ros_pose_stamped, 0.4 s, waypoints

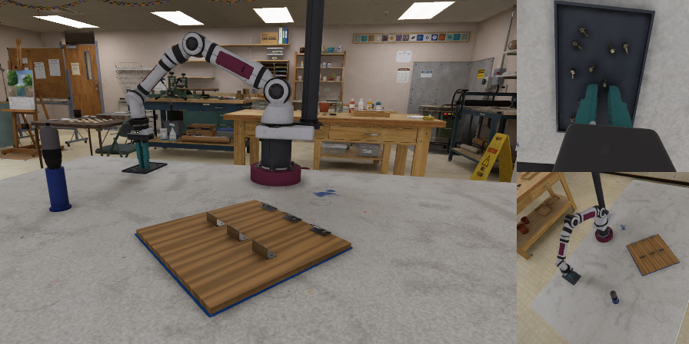R -4 -491 16, -6 1 -100, 5 100 0, 11. Camera 1015 151 295, -95 -20 -26, -21 98 2
pose: {position: {x: -0.0042, y: -0.4913, z: 0.0164}, orientation: {x: -0.026, y: -0.999, z: -0.003, w: 0.032}}
gripper: {position: 0.0115}

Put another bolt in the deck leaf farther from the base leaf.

pose: {position: {x: -0.0040, y: -0.4899, z: 0.0170}, orientation: {x: -0.026, y: -0.999, z: -0.003, w: 0.032}}
